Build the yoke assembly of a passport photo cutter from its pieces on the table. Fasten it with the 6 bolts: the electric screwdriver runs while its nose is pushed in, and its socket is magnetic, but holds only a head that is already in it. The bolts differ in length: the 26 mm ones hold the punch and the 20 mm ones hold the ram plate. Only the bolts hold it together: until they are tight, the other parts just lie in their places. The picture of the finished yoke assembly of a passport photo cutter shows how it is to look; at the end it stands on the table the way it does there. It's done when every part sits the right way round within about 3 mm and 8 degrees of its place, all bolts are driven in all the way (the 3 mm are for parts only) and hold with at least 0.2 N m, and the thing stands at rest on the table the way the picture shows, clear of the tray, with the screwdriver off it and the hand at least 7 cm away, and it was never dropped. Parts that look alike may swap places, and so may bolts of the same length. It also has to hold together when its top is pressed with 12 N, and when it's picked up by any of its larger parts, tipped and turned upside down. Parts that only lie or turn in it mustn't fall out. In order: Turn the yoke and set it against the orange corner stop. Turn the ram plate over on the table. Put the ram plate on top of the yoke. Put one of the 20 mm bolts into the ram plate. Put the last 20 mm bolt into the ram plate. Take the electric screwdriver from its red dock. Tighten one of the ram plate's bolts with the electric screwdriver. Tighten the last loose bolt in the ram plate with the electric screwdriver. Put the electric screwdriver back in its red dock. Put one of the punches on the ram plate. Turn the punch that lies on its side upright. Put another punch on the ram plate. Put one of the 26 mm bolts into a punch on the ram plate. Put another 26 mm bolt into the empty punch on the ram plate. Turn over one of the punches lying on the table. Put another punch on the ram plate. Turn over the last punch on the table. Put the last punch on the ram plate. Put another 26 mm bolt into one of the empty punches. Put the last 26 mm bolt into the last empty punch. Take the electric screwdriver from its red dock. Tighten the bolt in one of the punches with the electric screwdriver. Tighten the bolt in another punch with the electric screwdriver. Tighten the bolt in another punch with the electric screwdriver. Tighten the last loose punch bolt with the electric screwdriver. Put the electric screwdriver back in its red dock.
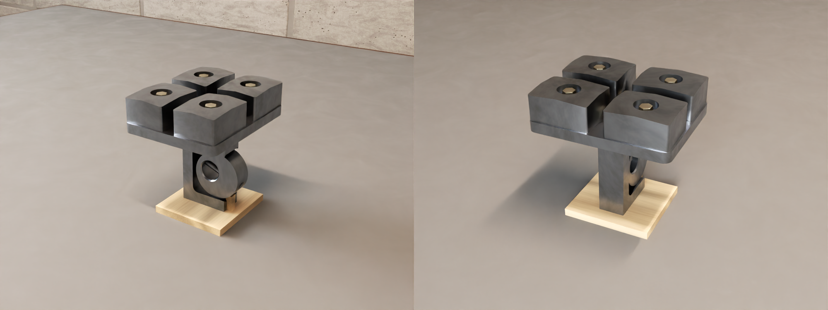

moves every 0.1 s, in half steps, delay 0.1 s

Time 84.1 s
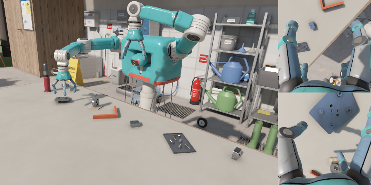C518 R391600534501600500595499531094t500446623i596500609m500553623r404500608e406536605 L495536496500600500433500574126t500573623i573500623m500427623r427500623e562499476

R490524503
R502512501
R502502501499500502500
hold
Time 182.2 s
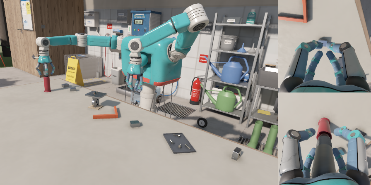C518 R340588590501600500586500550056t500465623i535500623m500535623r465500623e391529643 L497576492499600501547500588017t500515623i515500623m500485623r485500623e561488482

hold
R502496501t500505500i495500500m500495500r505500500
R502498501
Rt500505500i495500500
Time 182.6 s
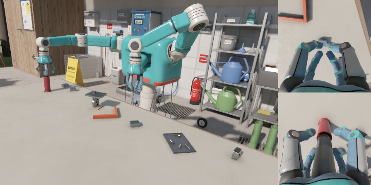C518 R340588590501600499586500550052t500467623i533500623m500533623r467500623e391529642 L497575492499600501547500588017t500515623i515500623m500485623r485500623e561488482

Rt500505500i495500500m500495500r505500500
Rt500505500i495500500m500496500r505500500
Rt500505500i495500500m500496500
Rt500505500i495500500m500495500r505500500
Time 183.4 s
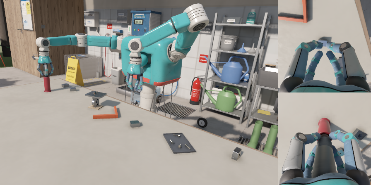C518 R340588590501600499586500550031t500479623i522500623m500523623r477500623e391530642 L497576492499600501547500588017t500515623i515500623m500485623r485500623e561488482

Rt500500499i495500500m500495500r499500500
Rt500503499i498500499m500498499r503500499
Rt500517491i479500488m500478488r524500488
Rt500529482i464500473m500464474r539500473
Rt500534474i458500461m500457462r544500461
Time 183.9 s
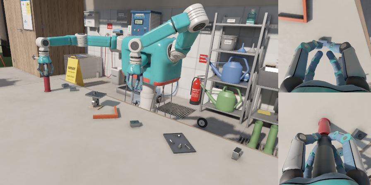C518 R340588590501600499586500550027t500481623i519500623m500521623r478500623e391530642 L497575492499600500547500588017t500515623i515500623m500485623r485500623e561488482

Ri459500462m500458463r543500462
Ri460500463
hold
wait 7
R502490501
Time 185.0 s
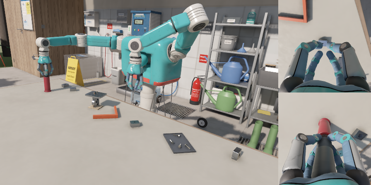C518 R340588590501600499586500550024t500482622i517500622m500520622r480500622e391530642 L497575492500600501547500588017t500515623i515500623m500485623r485500623e561488482

R502474501
R503454499
R503430499
R503412499
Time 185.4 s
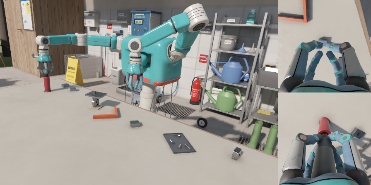C518 R340584590501600499586500550024t500482622i517500622m500520622r480500622e391528642 L497575492500600501547500588017t500515623i515500623m500485623r485500623e561488482

R502404501
R507408498t500532476
R519422490m499458464
R541440477m499458464
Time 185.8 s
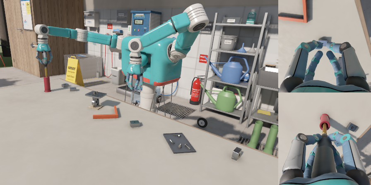C518 R341565590500600499586500550024t500482622i517500622m500520622r480500622e392520641 L497575492500600500547500588017t500515623i515500623m500485623r485500623e561488482

R567466459m499458464e503478514
R586486450m499458464 Le498500499
R590494449m499458464e502494505
R590496449m499458464
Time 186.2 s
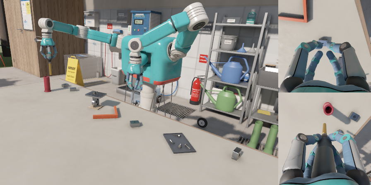C518 R353557582500600499586500551024t500482622i517500622m500520622r480500622e392515642 L497575492499600500547500588017t500515623i515500623m500485623r485500623e560487482

R589490447m499458464
R593494448m499458464
R592496450m499458464e505492476
R591496447m499458464
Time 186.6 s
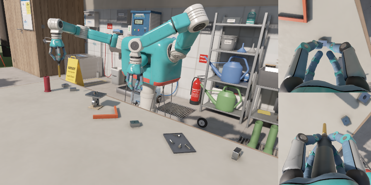C518 R373557571500600500586500550024t500482622i517500622m500520622r480500622e393515640 L497575492500600501547500588017t500515623i515500623m500485623r485500623e561488482

R589496447m499459464
R589498447m499459464
R590496449m499459464
R594494451m499459464e517490451
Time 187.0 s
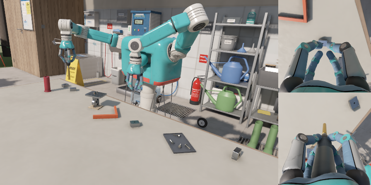C518 R392558560500600500586500550024t500482622i517500622m500520622r480500622e395514631 L497575492499600500547500588017t500515623i515500623m500485623r485500623e561488482

R597494449m499459464
R595496449m499459464
R592498445m499459464
R590496445m499459464e536492435
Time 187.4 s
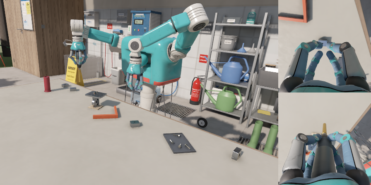C518 R413558549500600500586499550024t500482622i517500622m500520622r480500622e399512619 L497575492499600500547500588017t500515623i515500623m500485623r485500623e561488482

R591496443i460500464m499459464
R591496443m499459464
R584502449m499459464
R566508461m499459464
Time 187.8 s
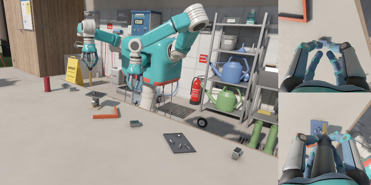C518 R432558536501600501586499551024t500482622i517500622m500520622r480500622e409512604 L497575492500600500547500588017t500515623i515500623m500485623r485500623e561488482

R538516480m499459464
R513520494m499459464
R502512501m499459464
Rm499459464
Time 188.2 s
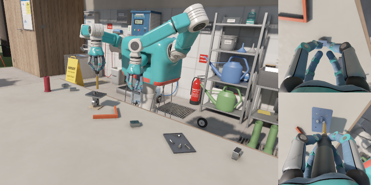C518 R441562531500600501586499550024t500482622i517500622m500520622r480500622e414514597 L497576492499600501547500588017t500515623i515500623m500485623r485500623e561488482

Rm499459464
Rm499459464
Rm499459464
Rm499459464
Rm499459464
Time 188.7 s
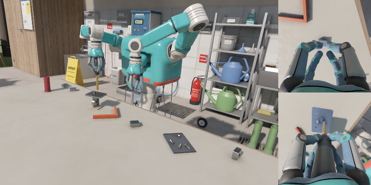C518 R441563531501600500586499551024t500482622i517500622m500520622r480500622e414514597 L497575492499600501547500588017t500515623i515500623m500485623r485500623e561488482

Rm499459464
Rm499459464
Rm498459464
Rm498459464
Rm498459464
Rm498459464
Rm498459464
Rm498459464
Rm498459464
Rm498459464
R502498501m498459464
R503504499m498459464e500498500
R503506499m498459464 Le498500499
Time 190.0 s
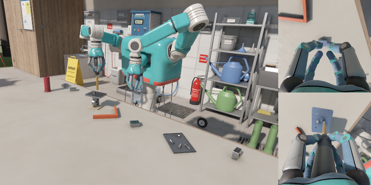C518 R441563531501600500586499551024t500482622i517500622m500520622r480500622e414514597 L497575492500600501547500588017t500515623i515500623m500485623r485500623e561488482

R500504500m498459464
R499506502m498459464
R499502502m498459464
R501502503m498459464
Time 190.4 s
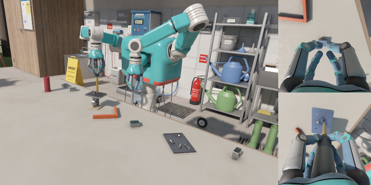C518 R441565530501600501586499551024t500482622i517500622m500520622r480500622e414515597 L497576491500600501547500588017t500515623i515500623m500485623r485500623e561488482

R501504503m498459464
R502508501m498459464
R499510502m498459464
R499510502m498459464
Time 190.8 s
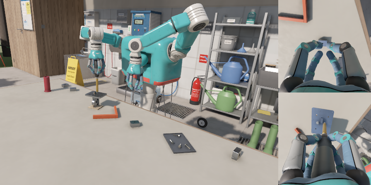C518 R441566531500600500586499551024t500482622i517500622m500520622r480500622e413516597 L497575492499600500547500588017t500515623i515500623m500485623r485500623e561488482

R501510503t499532476m498459464
R501510503t499532476m498459464
R499508502t499532476m498459464
R499510502500500500500t499532476m498459464
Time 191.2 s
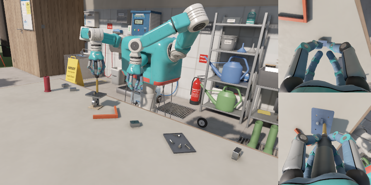C518 R441568531501600500586499551024t500482622i517500622m500520622r480500622e413517597 L497576492499600501547500588017t500515623i515500623m500485623r485500623e561488482

R502510501t499532476m498459464
R500512500t499532476m498459464
R500514500t499532476m498459464
R499516502t499532476m498459464e499502502
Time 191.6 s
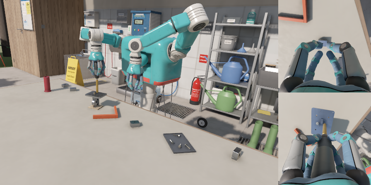C518 R441568531501600500586500551024t500482622i517500622m500520622r480500622e413517597 L497575492499600500547500588017t500515623i515500623m500485623r485500623e561488482

R499518502t499532476m498459464 Le500502500
R499520502t500532475i460500463r542500463
R500522500
R501524503
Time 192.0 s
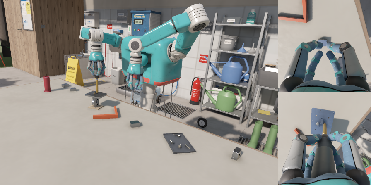C518 R441569531501600500586500551024t500483622i517500622m500520622r480500622e413515597 L497575492499600500547500588017t500515623i515500623m500485623r485500623e561488482

hold
R499524502t500532476
R499526502
hold
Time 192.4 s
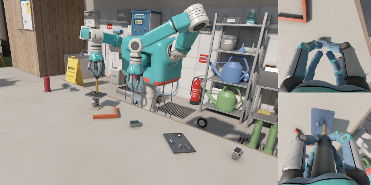C518 R441569531500600499586500550024t500483622i517500621m500520622r480500622e413516597 L497575492499600500547500588017t500515623i515500623m500485623r485500623e561488482

Ri460500464
hold
hold
R499526502
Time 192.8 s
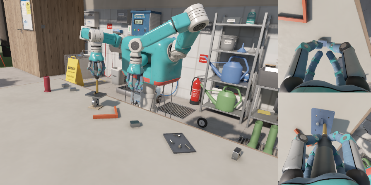C518 R441569531500600499586500550024t500483622i517500621m500520622r480500622e413516597 L497575492499600500547500588017t500515623i515500623m500485623r485500623e561488482

hold
hold
R499526502
hold
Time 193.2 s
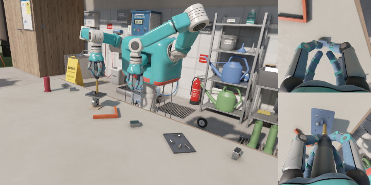C518 R441569531500600499586500551024t500483622i517500621m500520622r480500622e413516597 L497575492499600500547500588017t500515623i515500623m500485623r485500623e561488482

hold
R500526500
R499526502
R499526502
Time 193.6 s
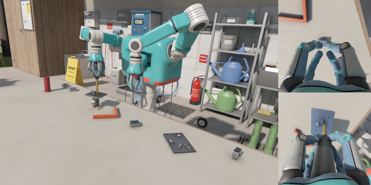C518 R441570531500600499586500550024t500483622i517500621m500520622r480500622e413516597 L497575492499600500547500588017t500515623i515500623m500485623r485500623e561488482

hold
R500526500
hold
hold
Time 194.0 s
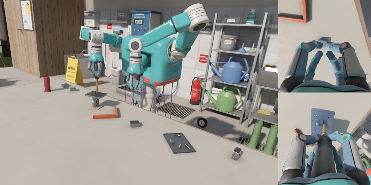C518 R441570531500600499586500551024t500483622i517500621m500520622r480500622e413516597 L497575492499600500547500588017t500515623i515500623m500485623r485500623e561488482

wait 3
R499520502
R500506500
R500490500
R499470502
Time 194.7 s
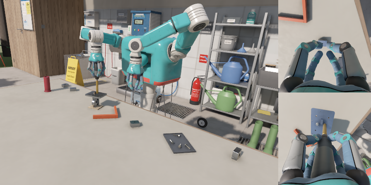C518 R441570531500600500586500550024t500482622i517500622m500520622r480500622e413516597 L497575492499600500547500588017t500515623i515500623m500485623r485500623e561488482

R498462495
R495460479
R494476472
R489490472
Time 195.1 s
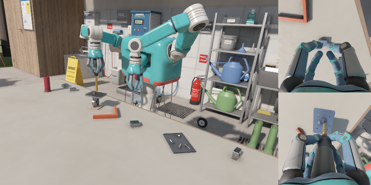C518 R440564529501600500586499551024t500482622i517500622m500520622r480500622e415514596 L497575492499600500547500588017t500515623i515500623m500485623r485500623e561488482

R491498484
hold
R502496501
hold
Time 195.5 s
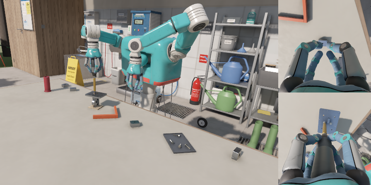C518 R439563524501600500586499551024t500482622i517500622m500520622r480500622e418514593 L497575492500600501547500588017t500515623i515500623m500485623r485500623e561488482

hold
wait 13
R502500501
R501504498
R500508500
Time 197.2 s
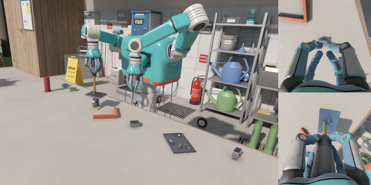C518 R439563524501600500586499551024t500482622i517500622m500520622r480500622e418514593 L497575492499600501547500588017t500515623i515500623m500485623r485500623e561488482

R501506503
R501506503
R502506501
R502504501
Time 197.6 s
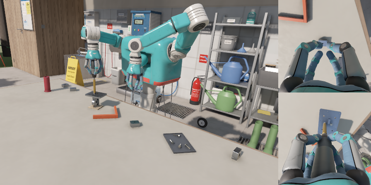C518 R438566524501600500586499550024t500482622i517500622m500520622r480500622e417515593 L497575492500600501547500588017t500515623i515500623m500485623r485500623e561488482

R501508503
R501510503
R502510501
R502510501
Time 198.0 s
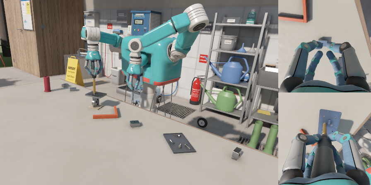C518 R438567524500600500586500550024t500482622i517500622m500520622r480500622e417516593 L497575492499600500547500588017t500515623i515500623m500485623r485500623e561488482

R502512501
R501508503
R501510503
R500512500
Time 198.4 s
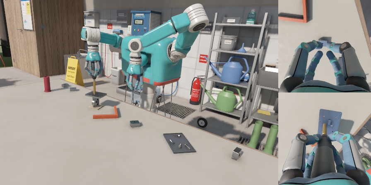C518 R439568524500600500586500550024t500482622i517500622m500520622r480500622e417517593 L497575492499600500547500588017t500515623i515500623m500485623r485500623e561488482

R500514500
R502516501
R501518503
R499520502
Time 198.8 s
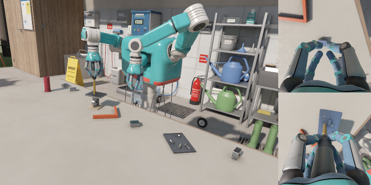C518 R439568524500600500586500550024t500482622i517500622m500520622r480500622e417517593 L497575492499600500547500588017t500515623i515500623m500485623r485500623e561488482

R500522500
R500524500
R500526500
R500528500
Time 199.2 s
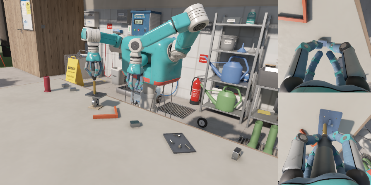C518 R439569524500600500586500550024t500483622i517500621m500520622r480500622e417517593 L497575492499600500547500588017t500515623i515500623m500485623r485500623e561488482

hold
R499528502
hold
hold
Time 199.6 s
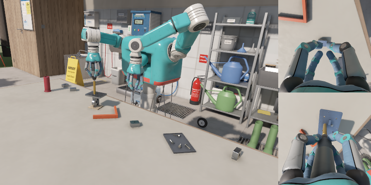C518 R439569524500600500586500551024t500483622i517500621m500520622r480500622e417518593 L497575492499600500547500588017t500515623i515500623m500485623r485500623e561488482

R499528502
hold
hold
R500528500
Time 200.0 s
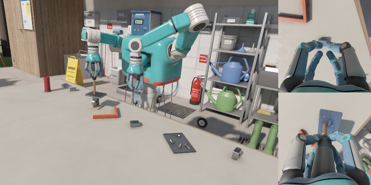C518 R439569524500600499586500551024t500483622i517500621m500520622r480500622e417518593 L497575492499600500547500588017t500515623i515500623m500485623r485500623e561488482

hold
hold
hold
R499528502
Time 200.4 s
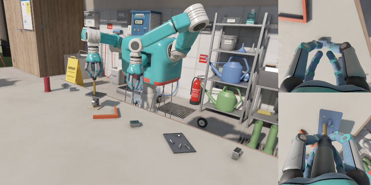C518 R439569524500600499586500550024t500483622i517500621m500520622r480500622e417518593 L497575492499600500547500588017t500515623i515500623m500485623r485500623e561488482

hold
hold
hold
R499528502
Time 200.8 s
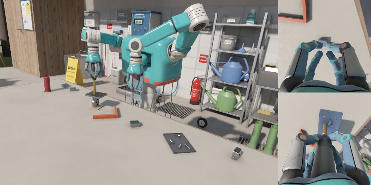C518 R439570524500600499586500551024t500483622i517500621m500520622r480500622e417518593 L497575492499600500547500588017t500515623i515500623m500485623r485500623e561488482

hold
hold
hold
hold
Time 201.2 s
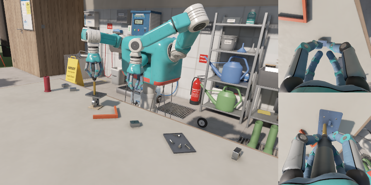C518 R439570524500600499586500551024t500482622i517500621m500520622r480500622e417518593 L497575492499600500547500588017t500515623i515500623m500485623r485500623e561488482

hold
hold
R500522500
R500506500
R501490503
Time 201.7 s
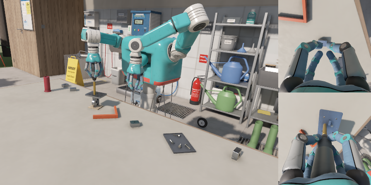C518 R439570524500600499586500550024t500482622i517500621m500520622r480500622e417518593 L497575492499600500547500588017t500515623i515500623m500485623r485500623e561488482

R506472511
R513466522
R517472532i460500463
R517488532
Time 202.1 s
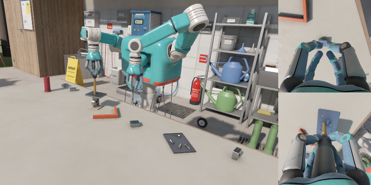C518 R440566526501600500586499551024t500482622i517500622m500520622r480500622e416516595 L497576491500600501547500588017t500515623i515500623m500485623r485500623e561488482

R509498521e491494512
hold
hold
hold
